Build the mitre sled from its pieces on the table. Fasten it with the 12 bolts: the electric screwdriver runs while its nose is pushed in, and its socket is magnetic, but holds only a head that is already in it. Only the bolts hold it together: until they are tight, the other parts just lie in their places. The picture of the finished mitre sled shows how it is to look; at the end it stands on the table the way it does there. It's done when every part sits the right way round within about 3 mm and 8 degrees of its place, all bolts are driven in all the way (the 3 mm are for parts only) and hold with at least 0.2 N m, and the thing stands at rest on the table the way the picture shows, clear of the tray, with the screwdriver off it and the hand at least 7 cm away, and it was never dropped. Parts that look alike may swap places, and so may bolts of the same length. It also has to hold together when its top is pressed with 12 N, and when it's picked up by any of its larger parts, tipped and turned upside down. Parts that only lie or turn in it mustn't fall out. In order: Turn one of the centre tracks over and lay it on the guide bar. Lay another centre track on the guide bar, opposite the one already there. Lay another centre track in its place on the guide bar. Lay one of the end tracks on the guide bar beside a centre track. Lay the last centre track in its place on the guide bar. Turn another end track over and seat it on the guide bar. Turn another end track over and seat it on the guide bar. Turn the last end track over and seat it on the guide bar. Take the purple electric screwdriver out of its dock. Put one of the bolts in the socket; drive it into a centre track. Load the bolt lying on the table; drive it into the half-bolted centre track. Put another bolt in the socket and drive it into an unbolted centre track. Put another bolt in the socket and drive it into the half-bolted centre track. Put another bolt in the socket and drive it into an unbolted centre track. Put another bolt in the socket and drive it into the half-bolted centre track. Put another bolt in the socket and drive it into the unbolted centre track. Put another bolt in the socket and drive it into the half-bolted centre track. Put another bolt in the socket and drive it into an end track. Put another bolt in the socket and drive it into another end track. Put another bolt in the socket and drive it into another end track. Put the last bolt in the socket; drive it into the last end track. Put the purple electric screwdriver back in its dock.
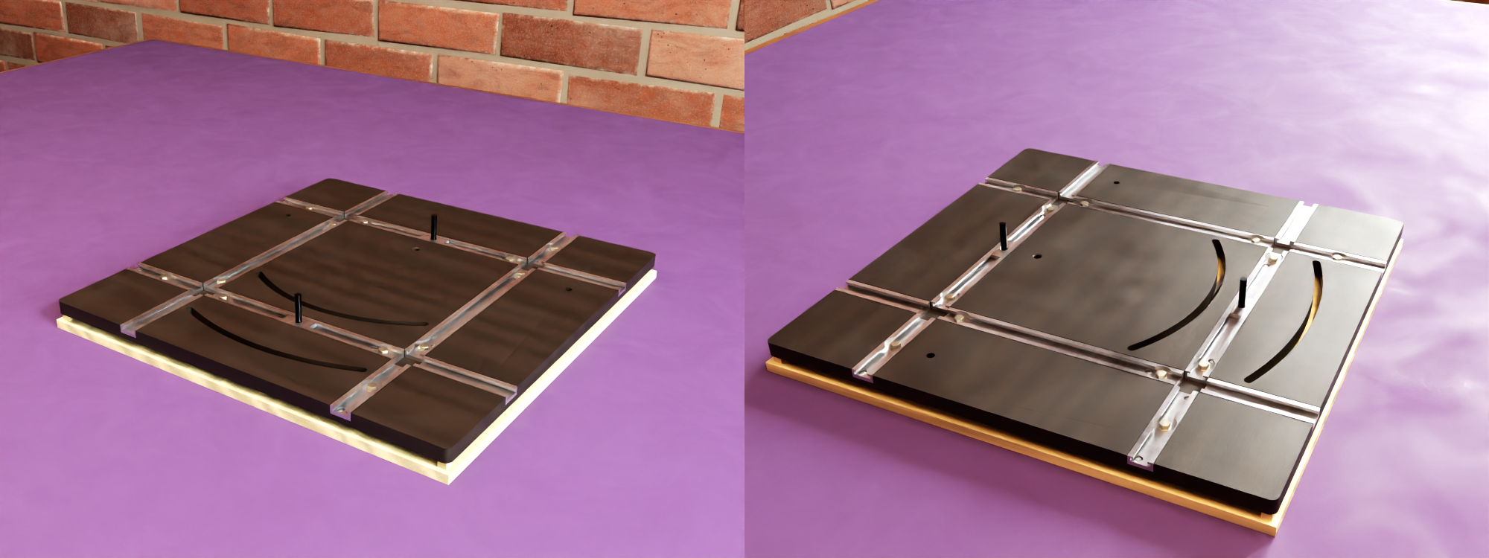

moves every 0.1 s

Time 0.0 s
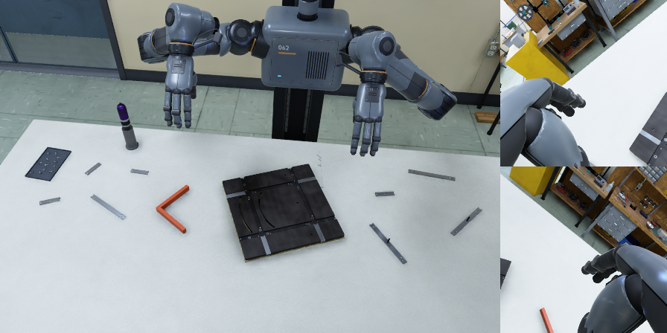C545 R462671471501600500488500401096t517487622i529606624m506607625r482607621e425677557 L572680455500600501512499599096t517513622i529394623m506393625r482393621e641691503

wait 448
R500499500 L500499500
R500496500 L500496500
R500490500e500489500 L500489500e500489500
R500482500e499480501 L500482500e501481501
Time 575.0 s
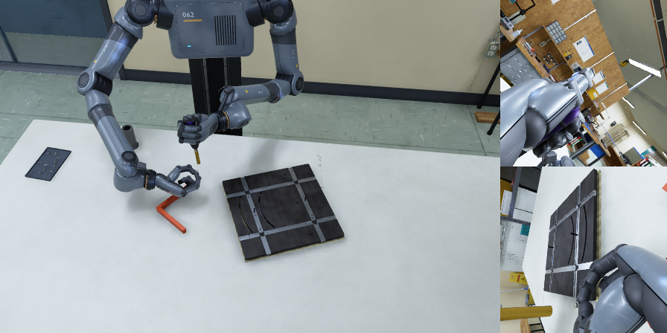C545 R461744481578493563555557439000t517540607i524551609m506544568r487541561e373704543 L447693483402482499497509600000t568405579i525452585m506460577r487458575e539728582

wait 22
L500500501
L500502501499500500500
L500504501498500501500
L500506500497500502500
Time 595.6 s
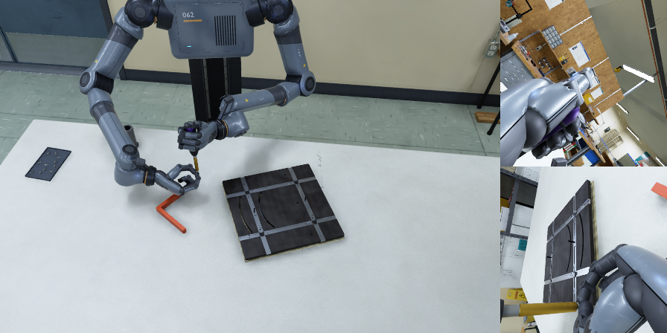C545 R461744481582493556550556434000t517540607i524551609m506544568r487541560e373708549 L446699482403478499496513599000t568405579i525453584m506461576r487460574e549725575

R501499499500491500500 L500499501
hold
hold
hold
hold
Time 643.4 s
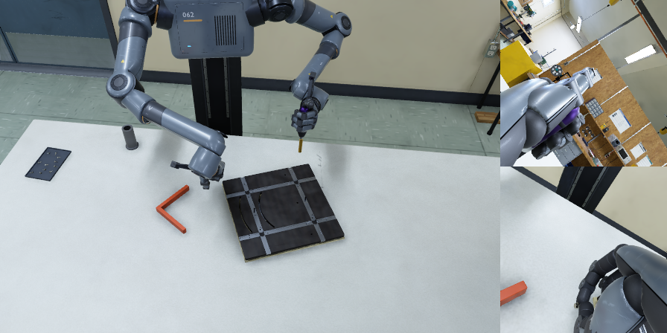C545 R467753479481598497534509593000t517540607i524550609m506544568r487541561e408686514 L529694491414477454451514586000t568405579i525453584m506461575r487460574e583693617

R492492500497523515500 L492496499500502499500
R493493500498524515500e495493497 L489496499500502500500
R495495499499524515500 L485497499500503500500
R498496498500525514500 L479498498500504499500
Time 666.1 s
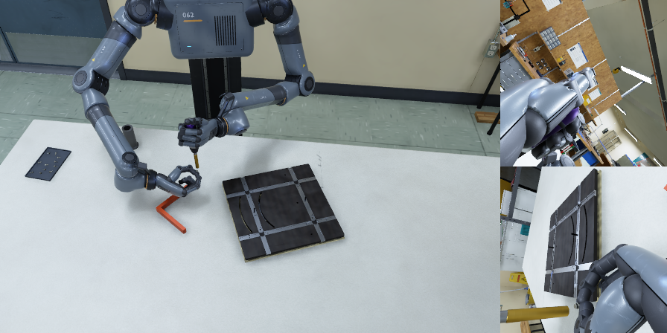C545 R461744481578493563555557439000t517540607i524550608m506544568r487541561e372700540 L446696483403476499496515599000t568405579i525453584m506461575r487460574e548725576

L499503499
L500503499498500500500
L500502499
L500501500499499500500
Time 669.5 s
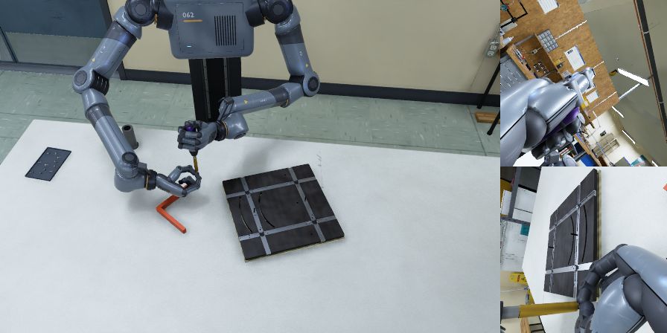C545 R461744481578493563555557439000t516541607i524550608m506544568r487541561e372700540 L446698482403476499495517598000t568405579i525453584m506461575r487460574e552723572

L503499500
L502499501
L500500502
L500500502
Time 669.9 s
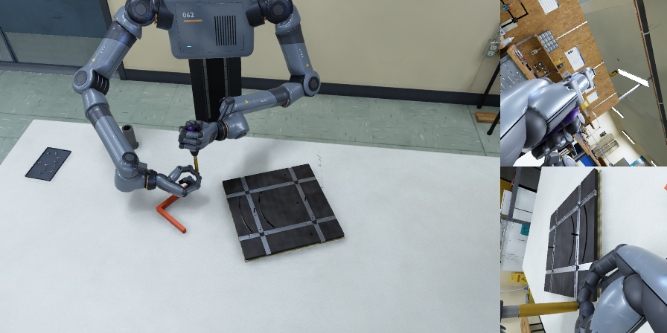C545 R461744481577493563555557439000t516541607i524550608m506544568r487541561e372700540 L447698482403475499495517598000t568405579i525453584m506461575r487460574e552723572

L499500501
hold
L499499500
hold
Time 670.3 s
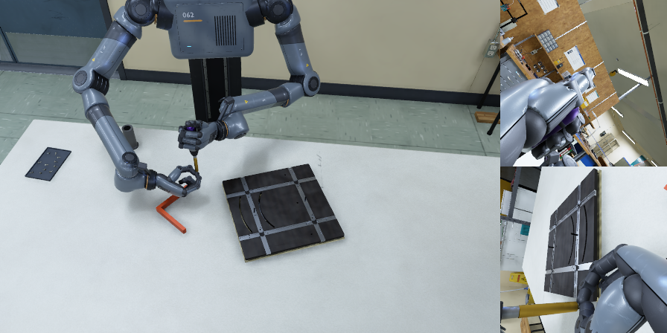C545 R461744481578493563555557439000t517541607i524550608m506544568r487541561e372700540 L446698483403475499495517598000t568405579i525453584m506461575r487460574e552723572

L500500500
L501500500
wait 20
L500499500
hold
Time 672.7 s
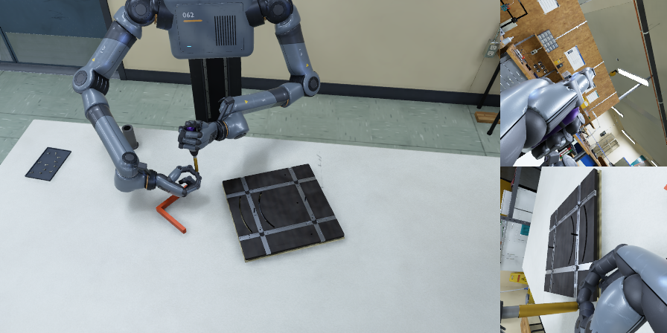C545 R461744481578493563555557439000t517541607i524550608m506544568r487541561e372700540 L446698482403475499495517598000t568405579i525453584m506461575r487460574e552723572

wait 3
R500500501500501500500
R499500501500504500500
R499500501500508500500
R499499502500512500500t502502499 L500500501
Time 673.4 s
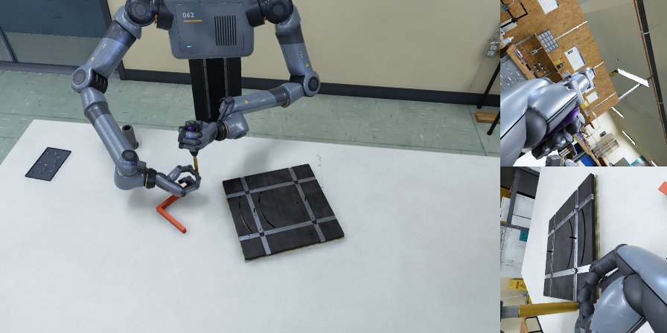C545 R461744481581493558551557436000t517541607i524550608m506544568r487541561e370700543 L446698482403475499495517598000t568405579i525453584m506461575r487460574e552723572

R498499502500514500500
R499499502500515500500
R500499502500516500500
R500500502500517500500e486494517
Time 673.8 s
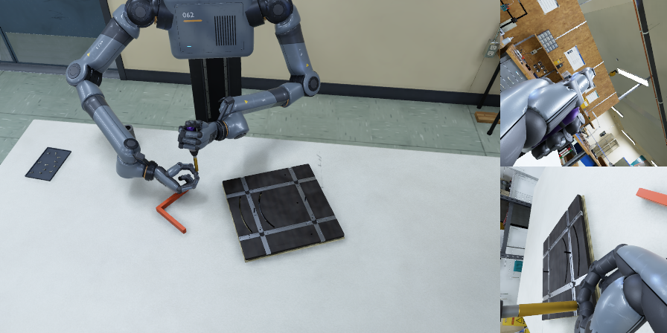C545 R461744481592493538535557426000t517541607i524550608m506544568r487541561e363699552 L446698483403475499495517598000t568405579i525453584m506461575r487460574e552723572

R500500502500517500500t501503499 Le499500501
R500499502500517500500 L500499500
R500500503500517500500
R500500502500517500500
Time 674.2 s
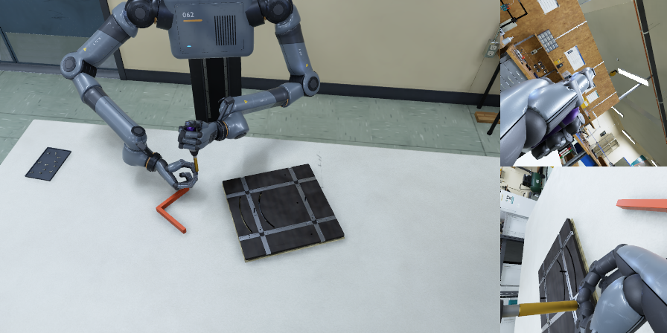C545 R461744481599493513515557419000t516541607i524550608m506544568r487541561e358696557 L446698482403475499495517598000t568405579i525453584m506461575r487460574e552723572

R500500502500517500500
R500499502500516499500
R500500502500516499500 L500500500
R500500502500517500500
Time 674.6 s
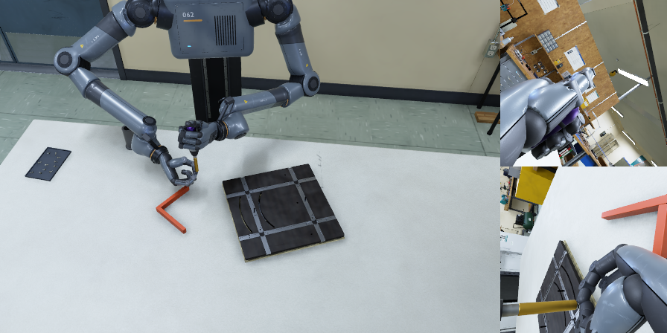C545 R461744481599492488495557418000t516541607i524550608m506544568r487541561e355690555 L446698482403475499495517598000t568405579i525453584m506461575r487460574e552723572

R500500501500517500500
R501500501500517500500
R502500502500516500500
R501500502500516500500
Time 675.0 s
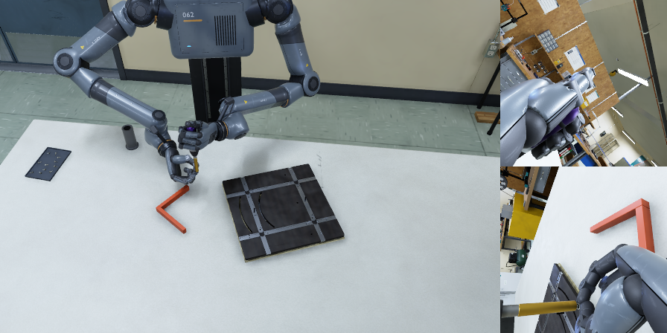C545 R461744480593493463474557422000t516541607i524550608m506544568r487541561e356690553 L446698482403475499495517598000t568405579i525453584m506462575r487460574e552722572

R501500502500515500500
R501499501500512500500
R501499501500509500500 L500500501
hold
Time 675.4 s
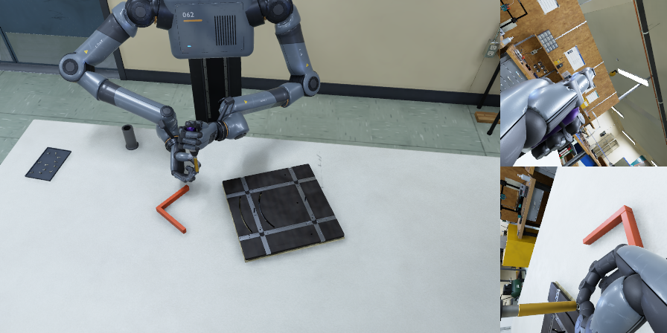C545 R461744480584493447459557429000t516541607i524550608m506544568r487541561e359695554 L446698482403475499495517598000t568405579i525453584m506462575r487460574e552722572

Ri500496498
L500500500
hold
Rt502504498i500495497m500501499r500500499
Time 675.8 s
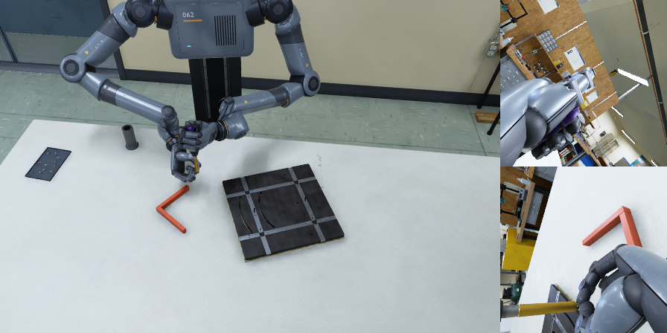C545 R461744480584493446459557429000t516541607i524549609m506544568r487541561e359696554 L446698482403475499495517598000t568405579i525453584m506462575r487460574e552722572

Rt502505498m500501498r500501498
Ri499494496m500500497
Rm500500497r500501498
Rt502505497r500501498
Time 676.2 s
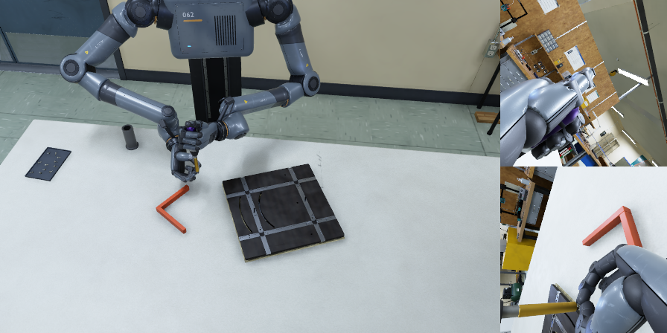C545 R461744480584493446459557429000t516541607i524549609m506544565r487542559e359696554 L446699482403476499495517598000t568405579i525453584m506462575r487460574e552722572

Rm500501498
hold
Rr500500499
hold
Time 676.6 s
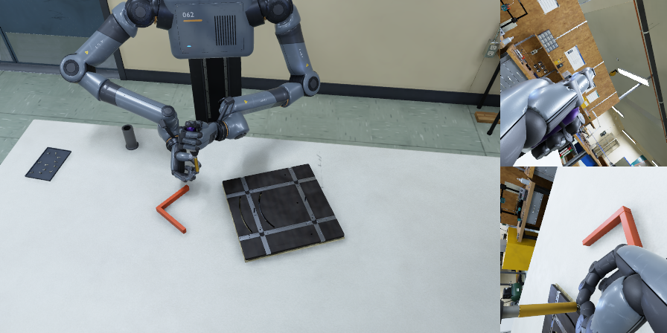C545 R461744480584493446459557429000t516541607i524549608m506545564r486543557e359696554 L446699482403476499495517598000t568405579i525453584m506462575r487460574e552723572

R500500500500498500500
R500500500500494500500
R499500500500490500500 L500499500
R499499499500487500500 L500499500
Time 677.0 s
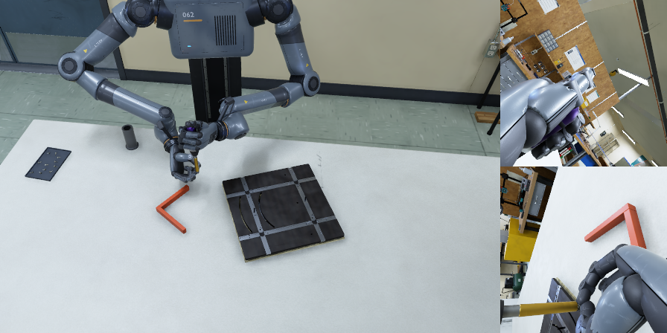C545 R461744480588493453465557426000t515541607i524549608m506545563r486543556e358693554 L446699482403475499495517598000t568405579i525453584m506462575r487460574e552723572

R499499499500485500500
R499500499500484500500
R499500499500483500500t503505498
R499499499500483500500
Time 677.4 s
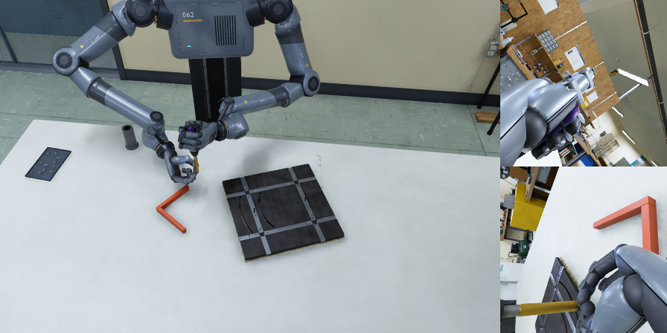C545 R461744480597492479487557419000t515542607i524549608m506545563r486543556e355689554 L446698482403475499495517598000t568405579i525453584m506462575r487460574e552723572

R500500499500483500500
R500500499500484501500
R500500499500484501500
R500500498500483500500 Lm500499496
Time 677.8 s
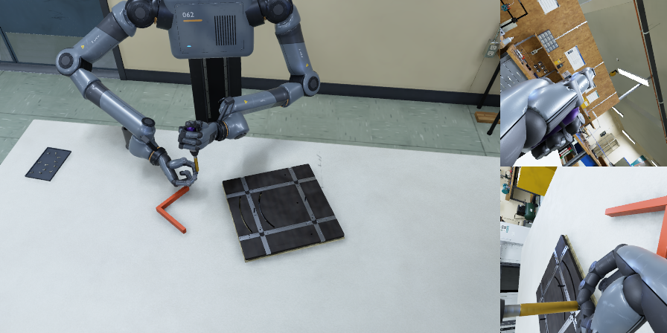C545 R462744481600493501505557418000t515542607i524549609m506545563r486543556e356695559 L446698482403475499495517598000t568405579i525453584m506462575r487460573e552723572

R499500498500484500500
R499500498500484500500
R500500498500483500500 L500500500
R501500499500483500500
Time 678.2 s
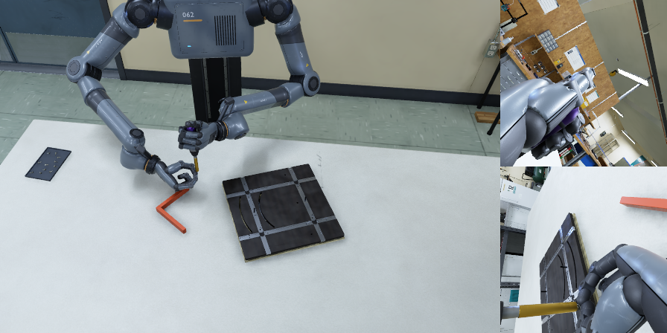C545 R461744481596493526525557422000t515542607i524549609m506545563r486543556e362702558 L446699482403475499495517598000t568405579i525453584m506462575r487460573e552722572

R501499499500483500500
R501499499500483500500e513500477
R500499499499484500500
R500499499499485500500
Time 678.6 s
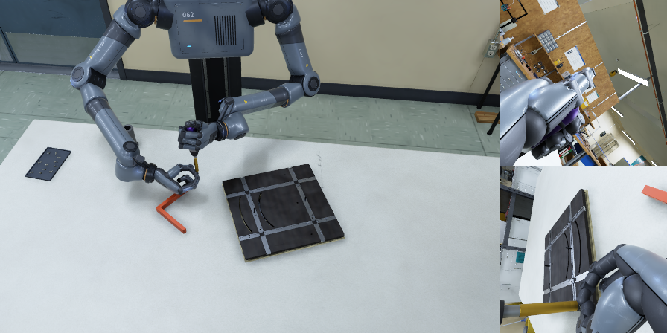C545 R461744481586492551546557432000t515542607i524549609m506545563r486543556e369703547 L446699482403475499495517598000t568405579i525453584m506462575r487460574e552722572

R501499499500486500500
R501500499500489501500t503505498
R501500499500493501500
Ri500494496
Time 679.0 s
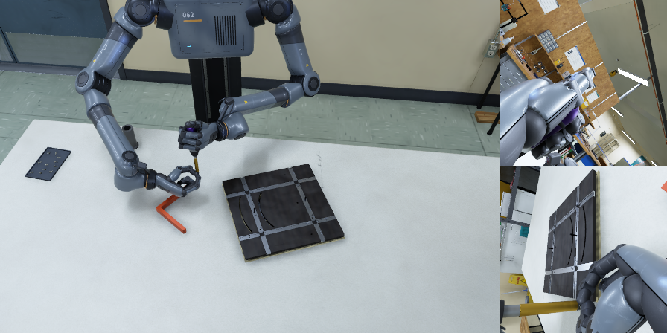C545 R461744481578493562555557439000t516542607i524549609m506545563r486543556e373703542 L446699482403475499495517598000t568405579i525453584m506462575r487460574e552722572

hold
hold
Rt503505497
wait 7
L500498500
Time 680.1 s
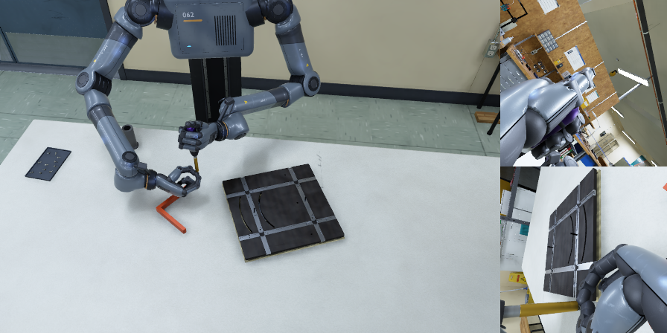C545 R461744481578493563555557439000t515542607i524549609m506545563r486543556e373703542 L446699482403475499495517598000t568405579i525453584m506462575r487460573e552722572

L500496500
L500494500
L501493500
L501493500
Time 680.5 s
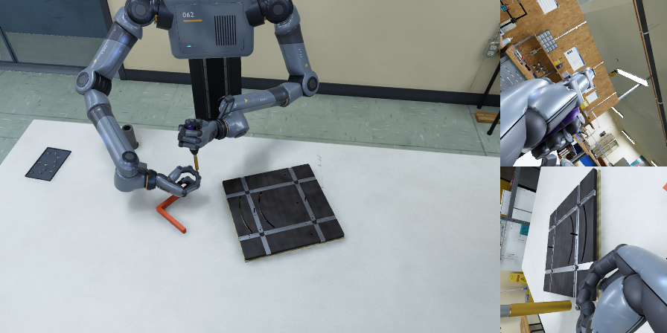C545 R461744481578493563555557439000t515542607i524549609m506545563r486543556e373703542 L447696482403475499495517598000t568405579i525453584m506462575r487460573e551723572

L500494501
L500495501
hold
hold
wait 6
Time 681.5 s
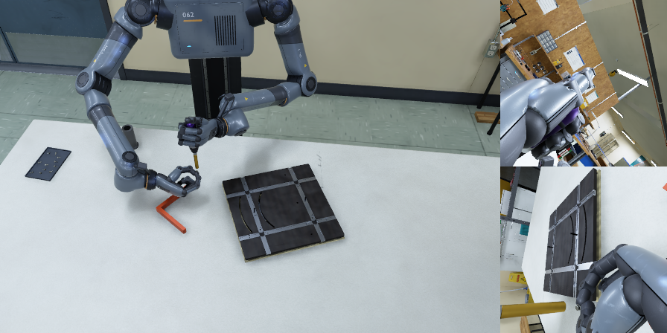C545 R461744481578493563555557439000t515542607i524549609m506545563r486543556e373703542 L447695482403475499495517598000t568405579i525453584m506462575r487460573e550724574

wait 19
L499501501
L499502501
L500503501
L500504501
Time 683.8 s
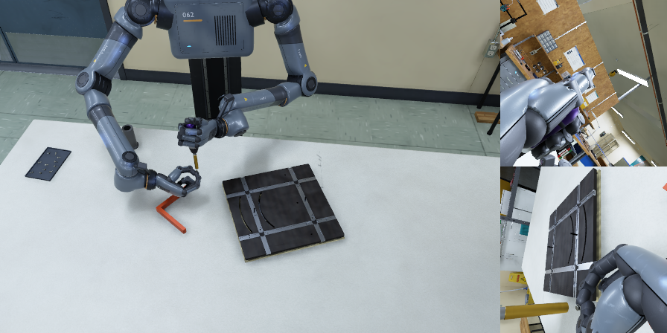C545 R461744481578493563555557439000t515542607i524549609m506545563r486543556e373703542 L446696483403475499495517598000t568405579i525453584m506462575r487460573e550724573

L499504501499500500500
L499504501
L500503501
L500502501
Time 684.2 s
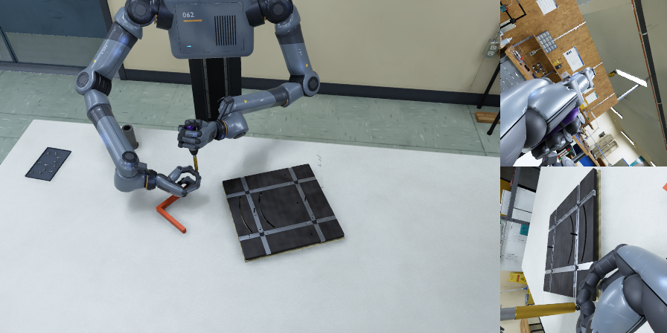C545 R461744481578493563555557439000t515542607i524549609m506545563r486543556e373703542 L446698483403475499495518598000t568405579i525453584m506462575r487460573e552723572

hold
L500500501
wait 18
L500500500
L500501500
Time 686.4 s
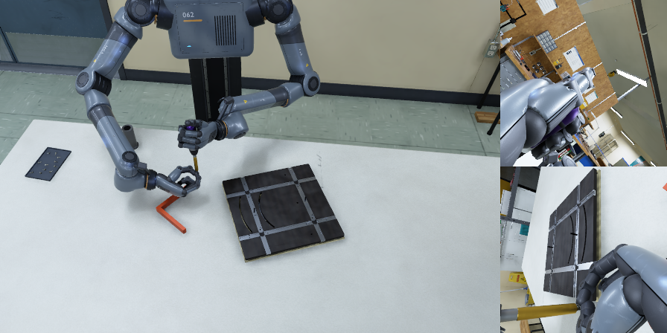C545 R461744481578493563555557439000t515542607i524549609m506545563r486543556e373703542 L446698483403475500495518598000t568405579i525453584m506462575r487460573e552723572

L500501500
hold
L500500500
L500500501
hold
L499500501
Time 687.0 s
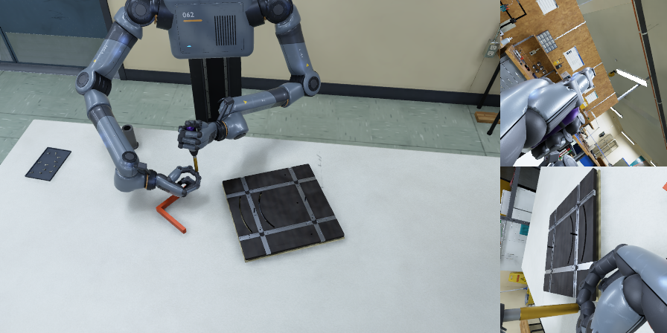C545 R461744481578493563555557439000t515542607i524549609m506545563r486543556e373703542 L446699483403475500495518598000t568405579i525453584m506462575r487460573e552722572

L499500500
L499500499
L500500498
L501500499
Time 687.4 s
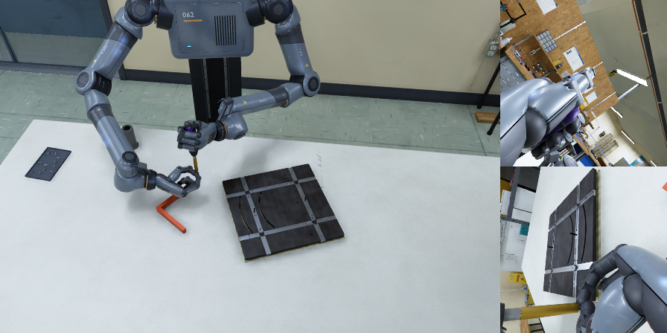C545 R461744481578493563555557439000t515542607i524549609m506545563r486543556e373703542 L446699483403475500495518598000t568405579i525453584m506462575r487460573e552722571

L502500500
R500499501 L502499501r500500498
L501499502
L500500502
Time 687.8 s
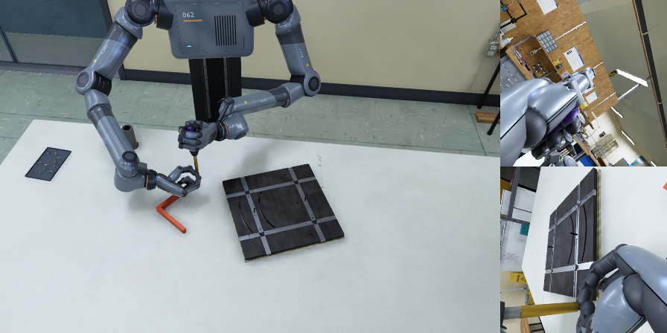C545 R461744481578493563555557439000t515542607i524549609m506545563r486543556e373703542 L446699483403475499495518598000t568405579i525453584m506462575r487461573e553722572

L499500502
L499500501r500500497
L499499500
L499499499
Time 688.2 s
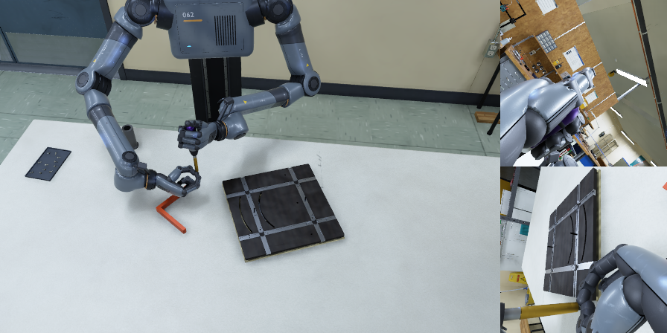C545 R461744481578493563555557439000t515542607i524549609m506545563r486543556e373703542 L446699483403475500495518598000t568406579i525453584m506462574r487461573e552722571

L500500499
L501500500
hold
hold
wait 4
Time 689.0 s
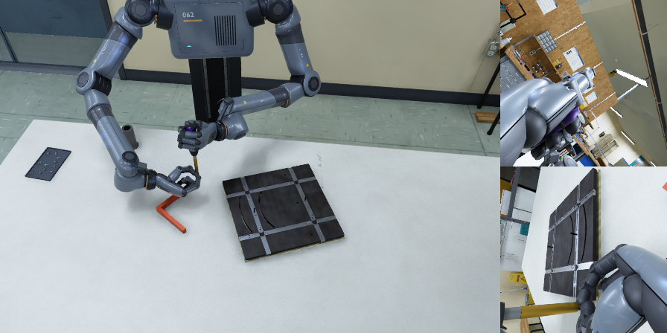C545 R461744481578493563555557439000t515542607i524549609m506545563r486543556e373703542 L446699483403475500495518598000t568406579i525453584m506462574r487461573e553722571

Le497502503
hold
L500499500
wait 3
L500500501
hold
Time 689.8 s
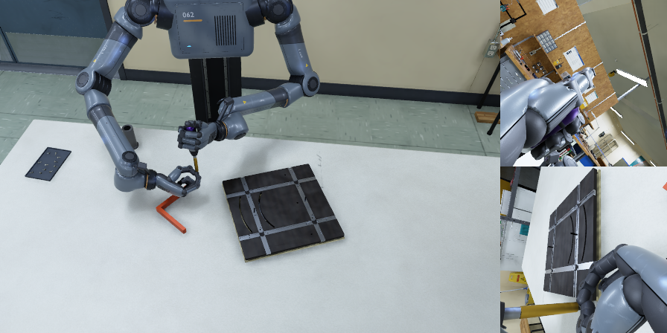C545 R461744481578493563555557439000t515542607i524549609m506545563r486543556e373703542 L446699483403475500495518598000t568406579i525453584m506462574r487461573e552723572

hold
hold
hold
L500499500
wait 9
R500499500500504500500
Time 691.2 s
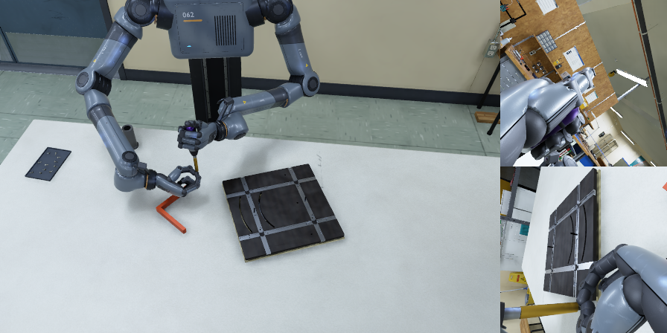C545 R461744481579493561553557438000t515542607i524549609m506545563r486543556e372703543 L446699483403475500495518598000t568406579i525453584m506462574r487461573e552723572

R499499501500508500500
R498499501500511500500 L500500501
R499499501500514500500
R499500501500516500500
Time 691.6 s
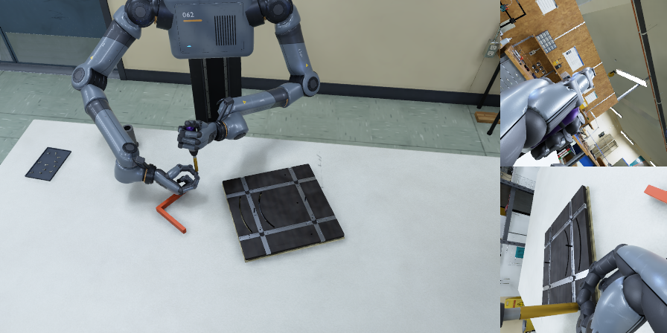C545 R461744481588493547542557430000t515542607i524548609m506545563r486543556e368703549 L446699483403475500495518598000t568406579i525453584m506462574r487461573e552723572

R499500502500516500500
R500499502500516499500e486496519
R500499502500517499500
R499500502500517500500
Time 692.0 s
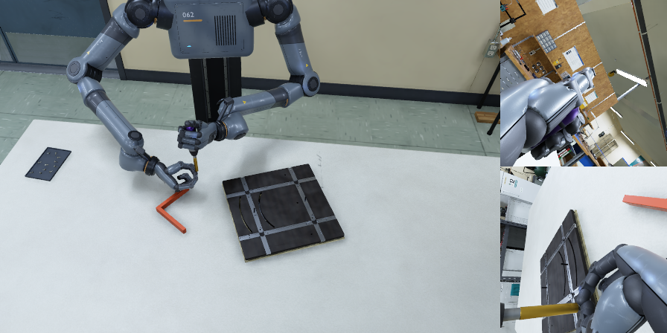C545 R461744481597493523523557421000t515542607i524548609m506545563r486543556e362701558 L446699483403475500495518598000t568406579i525453584m506462574r487461573e552723572

R499499502500517500500
R500499502500517500500
R501499502500516500500
R501499502500516500500
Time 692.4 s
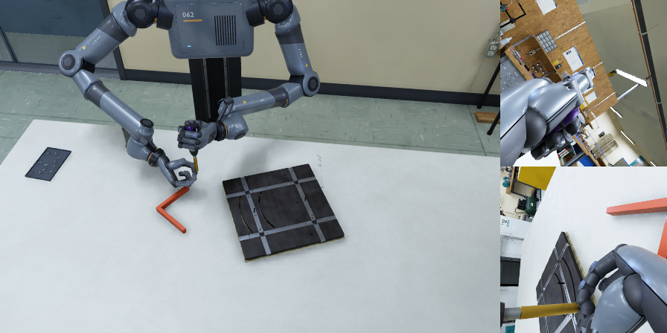C545 R461744481600493498503557418000t515542607i524548609m506545563r486543556e357696560 L446699483403475500495518598000t568406579i525453584m506462574r487461573e552723572

R500499501500517499500
R498499501499517500500
R499500501500517501500 L500499500
R499500501500517500500
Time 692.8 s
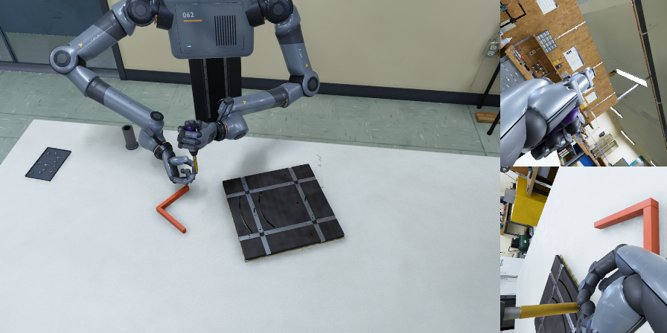C545 R461744480596493473482557420000t515542607i524548609m506545563r486543556e355685550 L446698483403475500495518598000t568406579i525453584m506462574r487461573e552723572

R500500502500517500500i500494496
R501500502500516500500 L501500501
R501500502500514500500t502499500i500502500m500499502r500499502
R500500501500512500500t503506498i500494496
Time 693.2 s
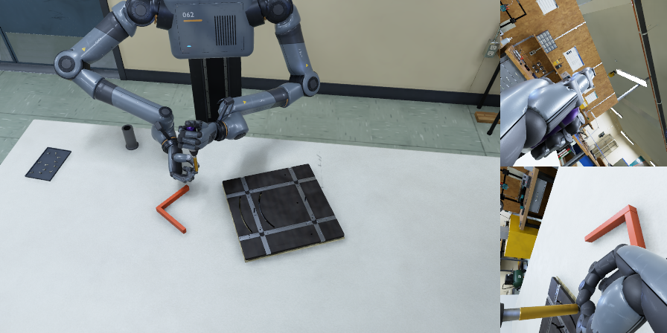C545 R460744480587493452464557426000t515542607i524549609m506545564r486542557e357689550 L446699483403475500495518598000t568405579i525453584m506462574r487461573e552723572

R501499501500509500500t502499500i500502500m500499505r500498504
R500499501500505500500t502501499i500500499m500499505r500499505
Rt502500500i500501500m500500506r500499505
Rt502503499i500497498
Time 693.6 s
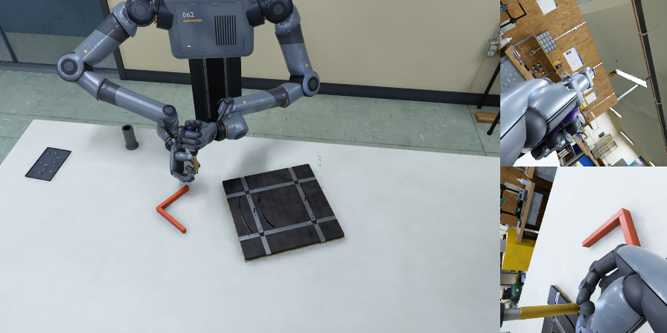C545 R460744480584493446459557429000t516542607i524550609m506544570r487541563e359692550 L446698483403474500495518598000t568406579i525453584m506462574r487461573e552723572

Rt503504499m500501500r500500499
Rt502504499m500500497 L500500500
Rt502503499i500498498m500500498
Rt502501499i500498499r500500501
Rm500500502
Rr500500502
